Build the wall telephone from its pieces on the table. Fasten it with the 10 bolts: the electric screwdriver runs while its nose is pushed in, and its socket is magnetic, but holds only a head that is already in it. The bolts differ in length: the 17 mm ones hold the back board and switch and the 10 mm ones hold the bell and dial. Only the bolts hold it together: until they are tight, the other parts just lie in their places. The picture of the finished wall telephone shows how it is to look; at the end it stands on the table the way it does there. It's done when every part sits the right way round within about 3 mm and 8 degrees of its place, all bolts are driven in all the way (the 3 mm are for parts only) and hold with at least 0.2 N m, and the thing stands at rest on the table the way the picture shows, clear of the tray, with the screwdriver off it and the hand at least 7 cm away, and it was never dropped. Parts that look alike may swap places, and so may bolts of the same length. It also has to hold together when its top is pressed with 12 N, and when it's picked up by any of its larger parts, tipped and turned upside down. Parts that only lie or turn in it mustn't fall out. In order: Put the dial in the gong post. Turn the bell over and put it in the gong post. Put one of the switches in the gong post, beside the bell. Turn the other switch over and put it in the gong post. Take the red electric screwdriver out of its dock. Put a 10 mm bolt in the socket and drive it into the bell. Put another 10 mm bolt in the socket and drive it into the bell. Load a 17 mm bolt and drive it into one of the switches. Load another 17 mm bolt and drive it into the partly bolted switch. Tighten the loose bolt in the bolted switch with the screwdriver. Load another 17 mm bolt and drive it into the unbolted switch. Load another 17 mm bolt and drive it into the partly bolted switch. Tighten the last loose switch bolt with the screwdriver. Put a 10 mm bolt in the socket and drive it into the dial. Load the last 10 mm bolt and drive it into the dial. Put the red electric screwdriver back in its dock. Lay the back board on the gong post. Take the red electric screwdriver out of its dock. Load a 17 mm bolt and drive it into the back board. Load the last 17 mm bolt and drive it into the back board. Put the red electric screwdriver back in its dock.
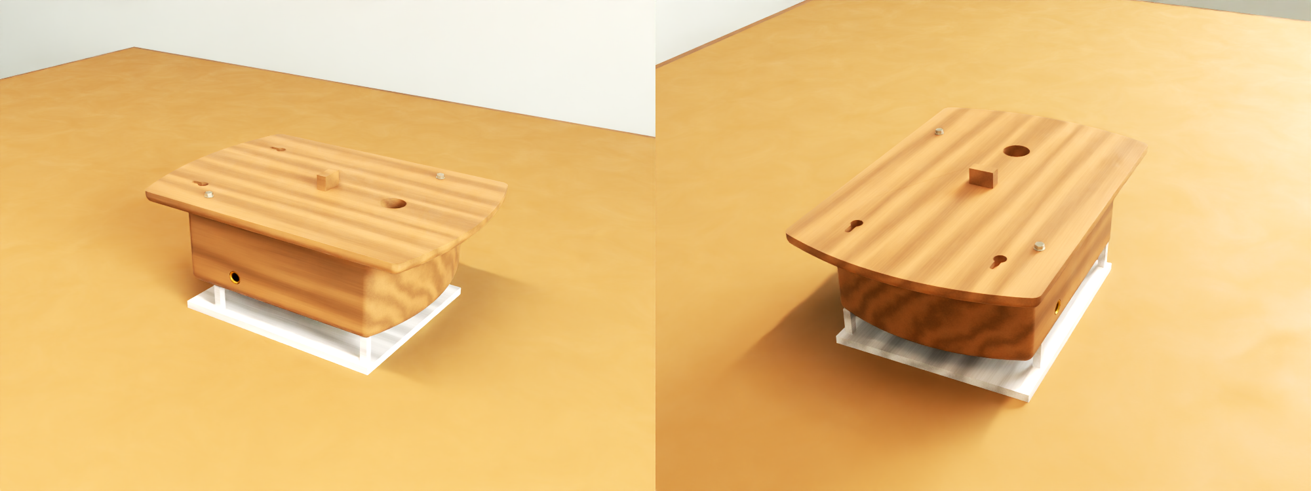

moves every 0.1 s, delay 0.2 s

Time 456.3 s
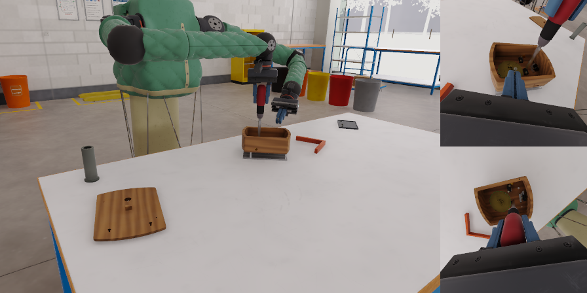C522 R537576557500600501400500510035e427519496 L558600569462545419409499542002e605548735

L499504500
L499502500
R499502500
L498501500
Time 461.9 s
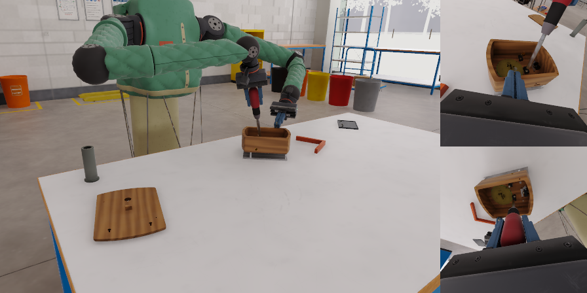C522 R531575550520594528402518512035e403533491 L557603569461545419410499543002e605551733

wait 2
R498498500501500499500
hold
R499498500500500500500
hold
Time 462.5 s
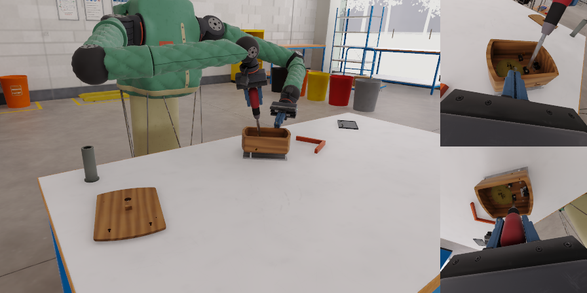C522 R531576550521593529402518512035e402533491 L557603569461545419410500543002e605551733

hold
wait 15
R498498501
R498499501
R499501501
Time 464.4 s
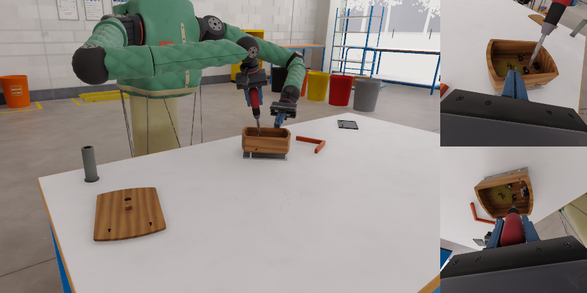C522 R531576550521594528402518512035e402533491 L557603569461545419410500543002e605551733

R499501501
R499501501
R500500501
R500499502
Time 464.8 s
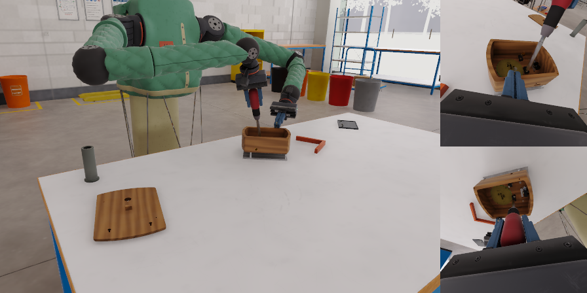C522 R531577550521594528402518512035e402534491 L557603569461545419410500543002e605551733

R500498502
R500498503499500500500
R502497504498500501500
R504497507496500503500
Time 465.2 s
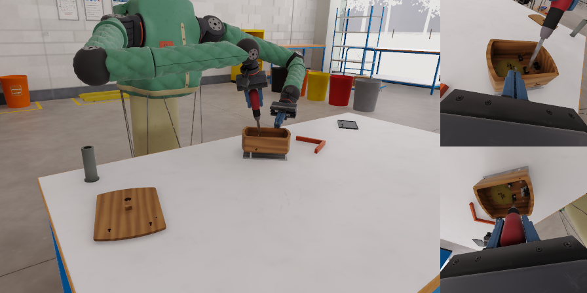C522 R532577551521594528402518512035e403534491 L557603569461545419410500543002e605551733

R506496510494500505500
R507496511493500505500
R507497511493500505500
R507497511493500505500
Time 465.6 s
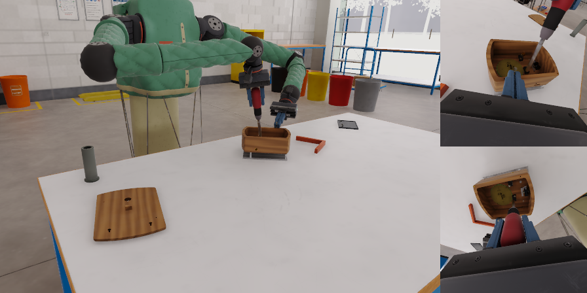C522 R534576553516596522402514511035e410530492 L557603569462545419410500543002e605551733

R507497511493500505500
R507498511493500505500
R506497510493500505500
R505498508494500504500
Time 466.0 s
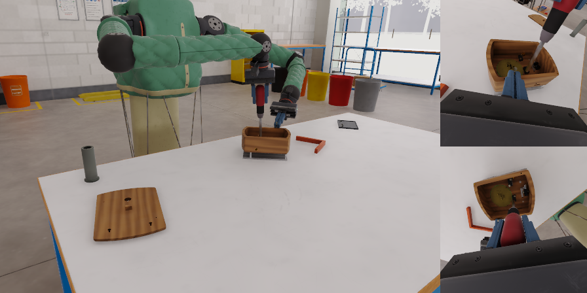C522 R537575558507599510401506510035e422524494 L557603569461545419410500543002e605551733

R502498506496500502500
R500498503
hold
hold
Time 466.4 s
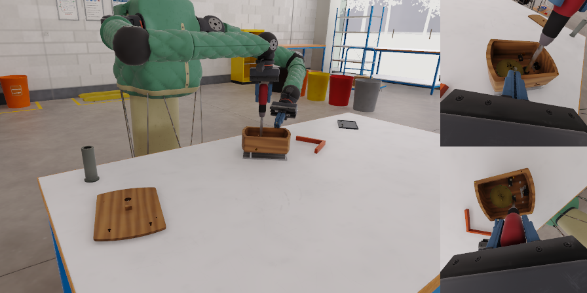C522 R540575562500600501400500510035e431519497 L557603569461545419410499543002e605551733

hold
hold
hold
hold
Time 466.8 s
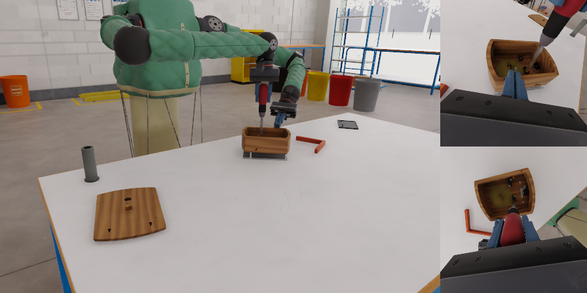C522 R540575562501600501400500510035e432519497 L557603569461545419410500543002e605551733

R499499500
R499500500
R499502500
R499503501
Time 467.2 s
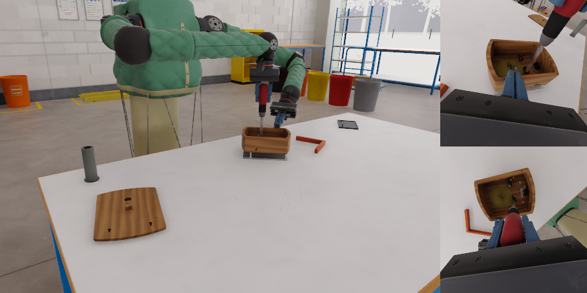C522 R540575562500600501400500510035e432519497 L557603569461545419410500543002e605551733

R499503501
hold
R499502500
hold
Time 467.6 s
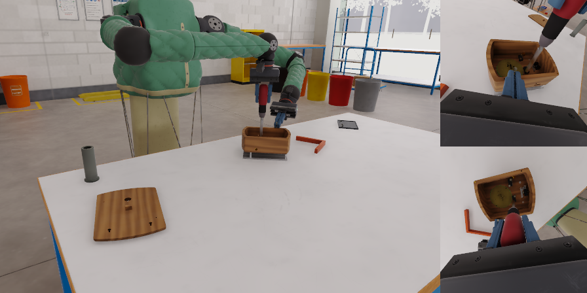C522 R540576562500600501400500510035e432520498 L557603569462545419410500543002e605551733

hold
hold
hold
R498502500
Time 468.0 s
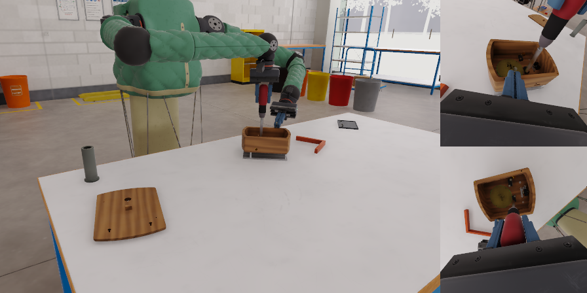C522 R540576562500600501400500510035e432520497 L557603569461545419410500543002e605551733

hold
hold
hold
R499502500
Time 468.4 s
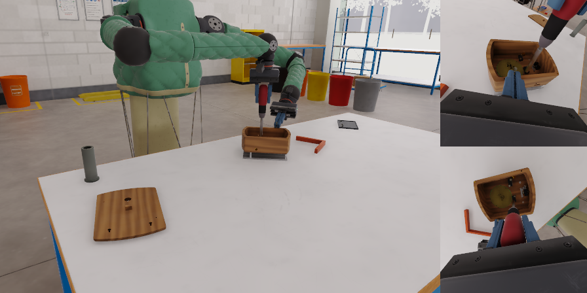C522 R540576562501600501400501510035e431520497 L557603569461545419410500543002e605551733

hold
hold
hold
hold
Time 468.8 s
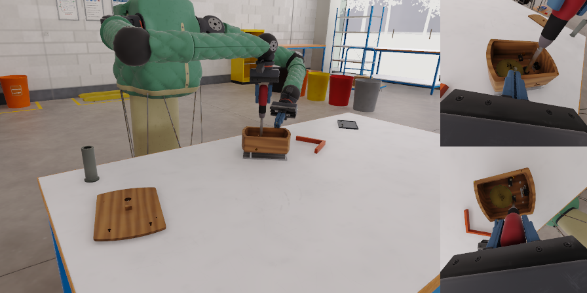C522 R540576562500600501400500510035e431520497 L557603569461545419410500543002e605551733

hold
R499502500
hold
hold
